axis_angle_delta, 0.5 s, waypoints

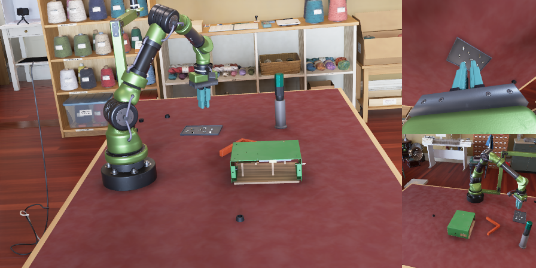R 218 380 117, -7 6 -100, -83 -55 3, 11. Camera 380 -1506 680, -9 94 -34, 99 7 -8

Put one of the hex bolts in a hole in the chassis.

position: -2.2 6.0 -6.0; rotation: -0.56 -0.57 0.60 19.9
